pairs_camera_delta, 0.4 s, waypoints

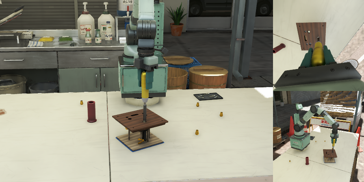R 36 -26 1392, -1 95 33, 65 25 -72, 35. Camera 707, 1 -94 -33

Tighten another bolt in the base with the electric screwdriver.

position x=+0 y=+3 z=+2 grip=-10
